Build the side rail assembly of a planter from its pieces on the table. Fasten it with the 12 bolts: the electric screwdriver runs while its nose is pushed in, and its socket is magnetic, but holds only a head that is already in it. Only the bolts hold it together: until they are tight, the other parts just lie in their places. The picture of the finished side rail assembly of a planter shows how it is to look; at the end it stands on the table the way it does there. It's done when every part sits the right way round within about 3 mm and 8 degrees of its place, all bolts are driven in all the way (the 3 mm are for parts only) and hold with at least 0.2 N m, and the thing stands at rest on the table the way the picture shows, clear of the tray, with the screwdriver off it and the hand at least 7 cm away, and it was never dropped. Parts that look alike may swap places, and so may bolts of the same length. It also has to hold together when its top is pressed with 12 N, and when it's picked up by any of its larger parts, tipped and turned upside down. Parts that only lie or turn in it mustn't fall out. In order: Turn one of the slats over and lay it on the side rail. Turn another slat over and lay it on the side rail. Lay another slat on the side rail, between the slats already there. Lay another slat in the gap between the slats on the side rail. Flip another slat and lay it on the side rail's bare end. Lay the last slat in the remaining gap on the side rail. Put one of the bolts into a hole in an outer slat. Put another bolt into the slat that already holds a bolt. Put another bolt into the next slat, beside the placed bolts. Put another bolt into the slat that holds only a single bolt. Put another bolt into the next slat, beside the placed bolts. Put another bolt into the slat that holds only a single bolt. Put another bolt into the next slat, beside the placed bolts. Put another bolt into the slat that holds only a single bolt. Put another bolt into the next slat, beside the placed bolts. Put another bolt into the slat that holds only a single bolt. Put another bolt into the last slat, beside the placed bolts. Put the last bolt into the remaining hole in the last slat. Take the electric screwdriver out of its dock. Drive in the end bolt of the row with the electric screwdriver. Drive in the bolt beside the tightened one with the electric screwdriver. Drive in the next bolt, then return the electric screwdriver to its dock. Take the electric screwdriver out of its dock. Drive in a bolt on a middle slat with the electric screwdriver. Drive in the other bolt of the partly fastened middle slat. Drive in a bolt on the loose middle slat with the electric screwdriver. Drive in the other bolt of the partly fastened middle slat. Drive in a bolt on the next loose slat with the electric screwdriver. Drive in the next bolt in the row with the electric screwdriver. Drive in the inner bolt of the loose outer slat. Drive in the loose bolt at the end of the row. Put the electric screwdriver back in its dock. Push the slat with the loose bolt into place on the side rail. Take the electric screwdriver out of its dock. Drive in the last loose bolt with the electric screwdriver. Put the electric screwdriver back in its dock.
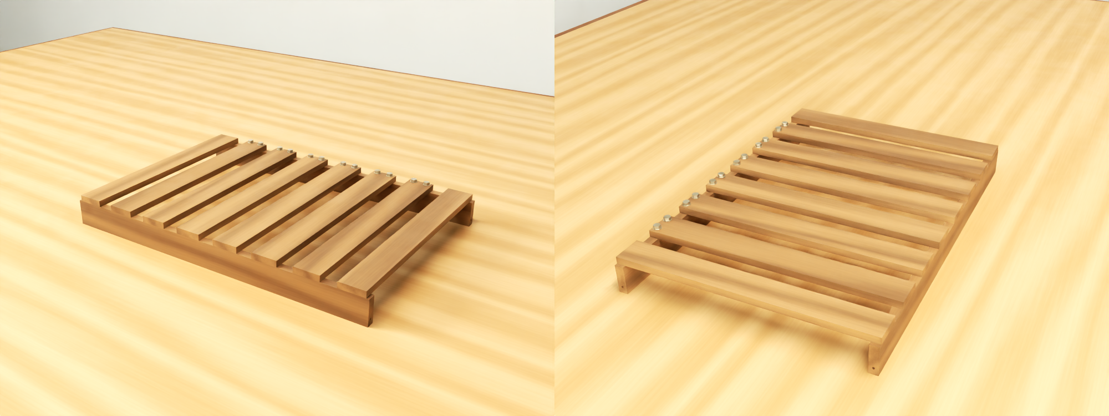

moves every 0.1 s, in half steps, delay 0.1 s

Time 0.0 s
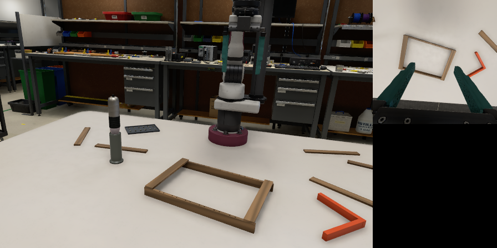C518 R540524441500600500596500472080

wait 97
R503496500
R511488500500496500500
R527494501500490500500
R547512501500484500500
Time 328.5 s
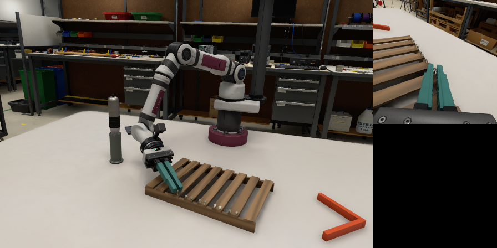C518 R499596405548534419414498448006

hold
R499502499
R499506501
hold
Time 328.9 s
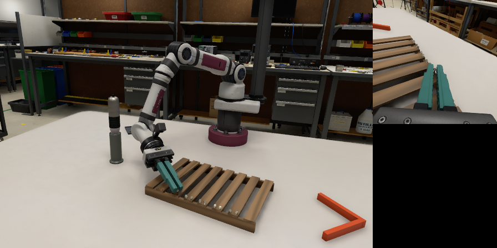C518 R499597405548534419415498448006

hold
hold
hold
hold
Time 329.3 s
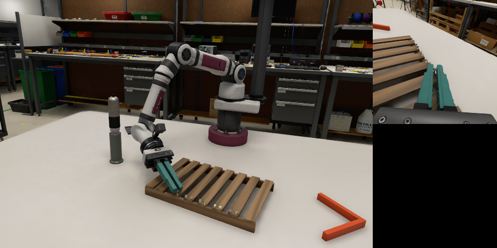C518 R499597405548534419414498448006

hold
hold
hold
hold
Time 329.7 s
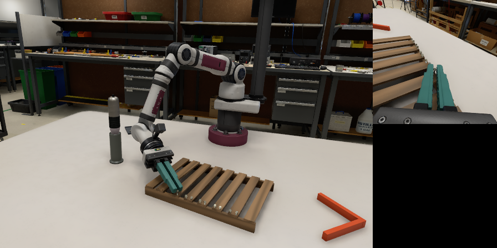C518 R499597405548534419414498448006

hold
R501506501
hold
R501502501
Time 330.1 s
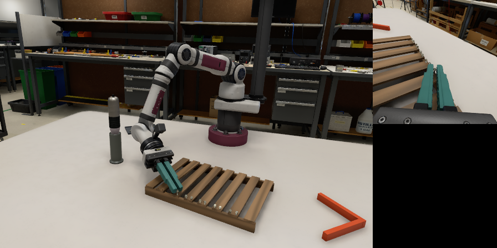C518 R499597405548534419414498448006

hold
hold
hold
hold
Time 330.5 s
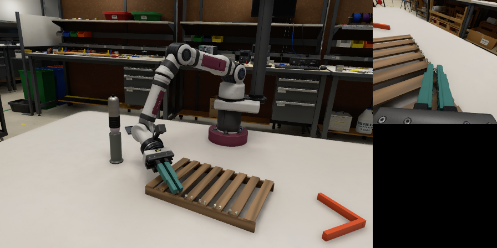C518 R500597405548534419414498448006

hold
hold
hold
hold
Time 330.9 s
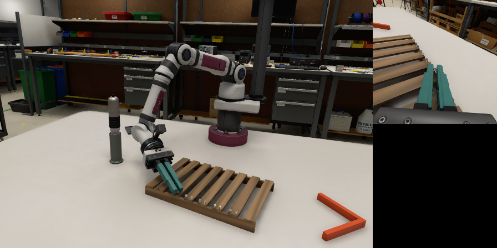C518 R500597405548534419414498448006

hold
hold
R499502501
R499506501501500499506
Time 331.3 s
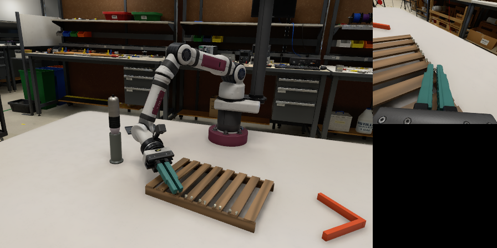C518 R500597405548534419414498448006

hold
R500502500500500500500
R500500500
R499496501
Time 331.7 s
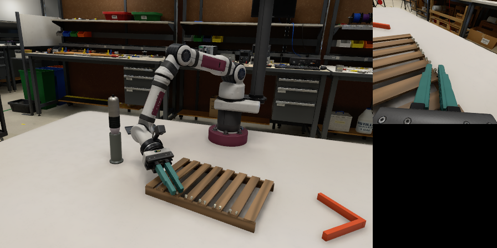C518 R499598405548535420415499448012

R499484504
R496474510500502503500
R486476528504506510500
R477484553509510517500
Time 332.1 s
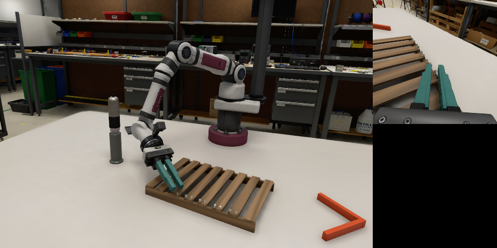C518 R498594407546536419414497449012

R469488573512512522500
R460488587515514525500
R456492591516514527500
R456494591517512525500
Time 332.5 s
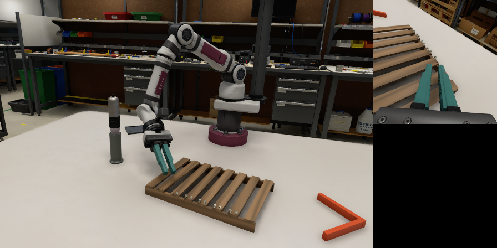C518 R491591424530550419410486458012

R459498591520512522500
R462500594522512521500
R465502594524512521500
R465506594526510519500
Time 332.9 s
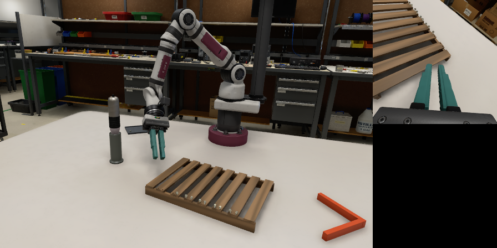C518 R481591447510567426410475465012

R462506594526510517500
R462506597526510517500
R459508600527508515500
R458510601528508511500
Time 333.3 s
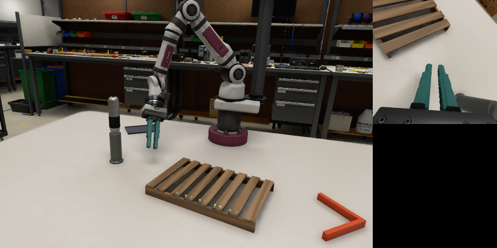C518 R472592469496579439411470466012

R459510602528508508500
R458508604530508507500
R455508601528508505500
R455510598530508504500
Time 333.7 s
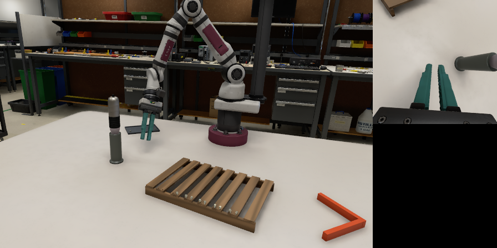C518 R465593488490588454410472466012

R459512597530506501500
R462512594528506500500
R462514594528506497500
R459514594528506494500
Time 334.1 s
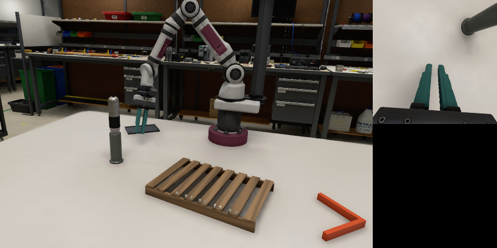C518 R456595509488595472409479465012

R459514597527506493500
R463514595525506491500
R467514588522504491500
R467514577520504491500
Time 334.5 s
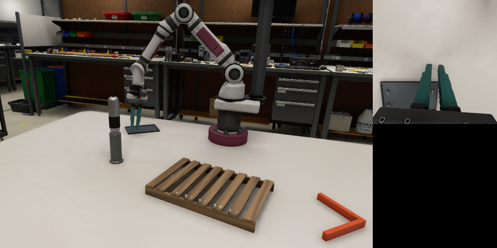C518 R447599531495599491406492466012

R470518563515504493500
R477520547511502494500
R486520528
R493518513504500499500
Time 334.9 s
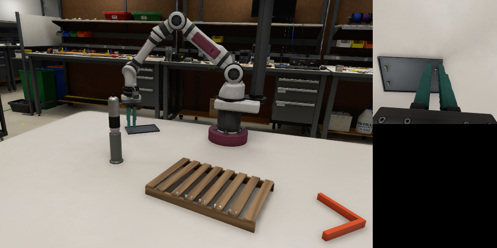C518 R442602541500600498406499467012

R497512506
R499504501
hold
hold
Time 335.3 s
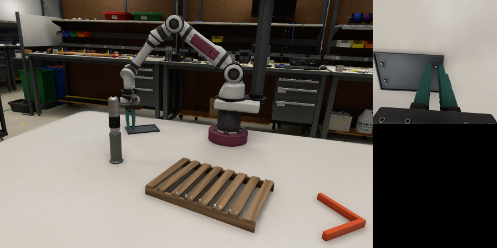C518 R442604542500600499406500467012

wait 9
R500506500
R499510499
R501508499
R503504500
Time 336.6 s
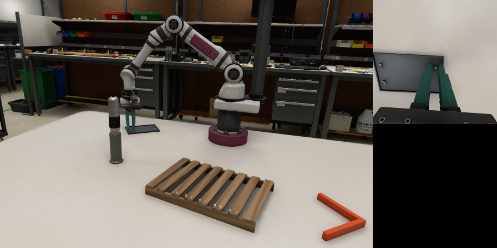C518 R442606542500600500406500467012

R504502501
R506500503
R506498503
R507498501
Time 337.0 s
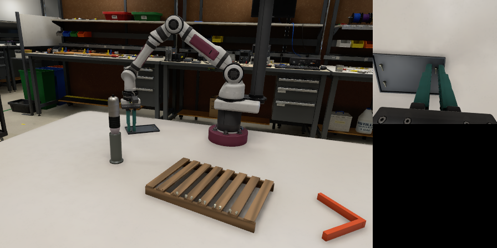C518 R443606543500600500406500467012

hold
hold
R500500500
hold
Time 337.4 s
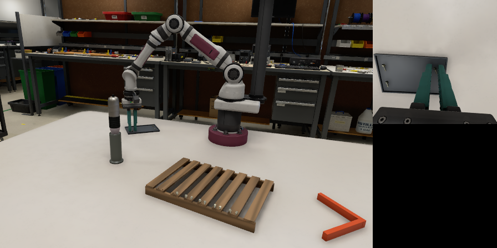C518 R444606543500600500406500467012

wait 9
R500498500
R500494500
R499492499501498501500
R499494499504490501500
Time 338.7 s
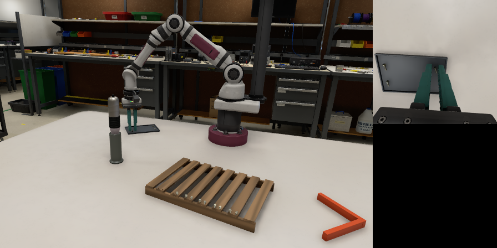C518 R444605543500600500406500465012

R500498500507480504500
R500500500510470507500
R501500499511466505500
R501500499511470505500
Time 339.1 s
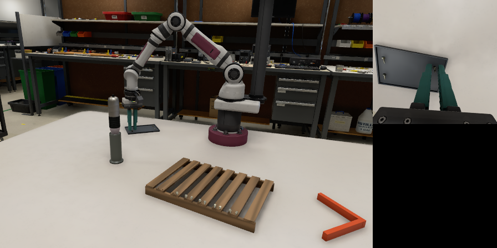C518 R444605542495600506415499448012

R500500500507478504500
R500500500504490501500
hold
hold
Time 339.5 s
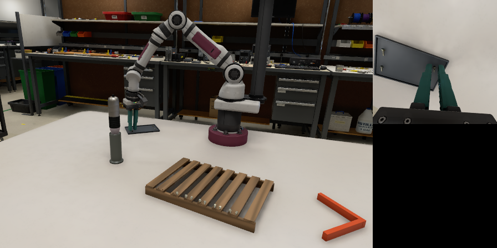C518 R444604542493599510420500440012

hold
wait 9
R500504500
R500508500
R501510501
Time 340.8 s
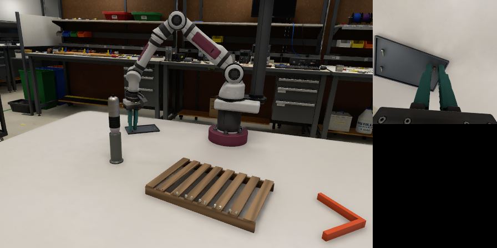C518 R444605542493599510420500440012

R501510501
R500506500
R500504500
R500502500500500500497
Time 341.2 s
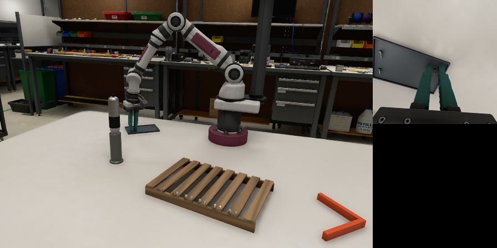C518 R444607542493599510420500440012

R500502500500500500497
hold
R501502501500500500497
hold
hold
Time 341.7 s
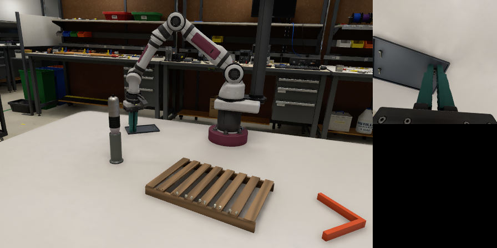C518 R444607543493599510420500440006

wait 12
R500498497
R503488489499500501500
R508478477496500504500
R519472452489502509500
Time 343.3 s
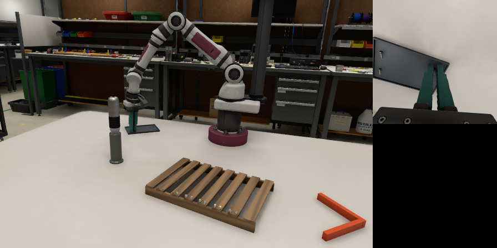C518 R445604540491599508420498440006

R527472429482504513500
R534476416478504514500
R537478410475502512500
R534482416475502509500
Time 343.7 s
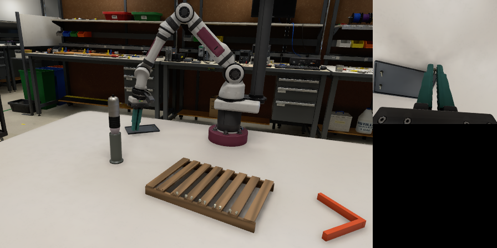C518 R451599525482598496420483443006

R527486426476502507500
R524492432477502506500
R526494430477502503500
R529492427476500502500
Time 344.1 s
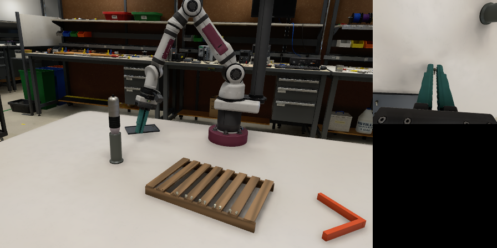C518 R457597509476595481420470449006

R530490420473500502500
R533490412470502499500
R534490405467500496500
R535490400465500493500
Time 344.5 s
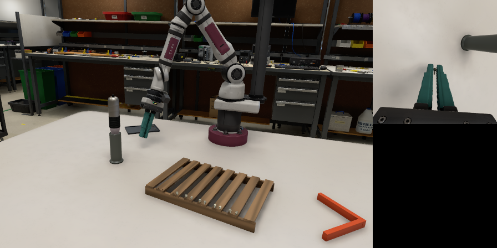C518 R465595491476590464419461457006

R537490399464498491500
R541492398464498488500
R544492397464498485500
R542492396464496482500
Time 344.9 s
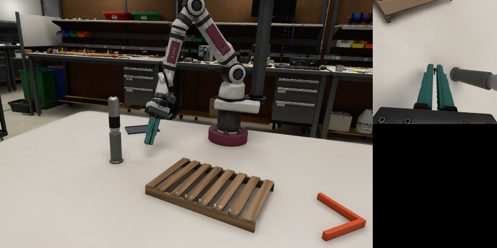C518 R473593469482580443416458467006

R539494396467494479500
R535498400469494475500
R532498403470492474500
R531496402471492472500
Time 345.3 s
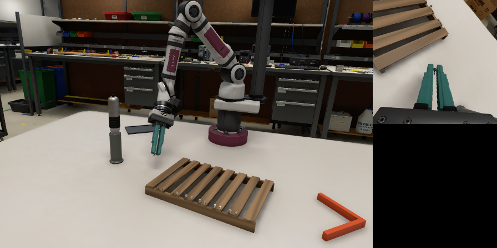C518 R481593447497567426410465473006

R534494399471490469500
R537492402474490466500
R538494406478490465500
R537498413481488468500
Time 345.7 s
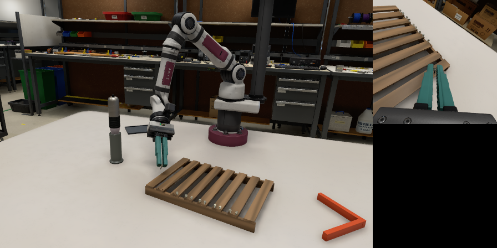C518 R489592425516551415406482471006

R534504422484488471500
R527508437488492475500
R522510454493494482500
R514512472494496489500
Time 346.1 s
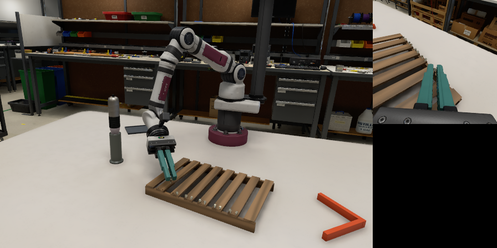C518 R497593408533537413407500464006

R505514486
hold
R499502499
hold
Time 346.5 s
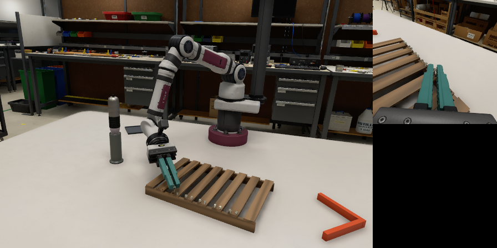C518 R497595407534535413407502464006

hold
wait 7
R499502499
R496504499
hold
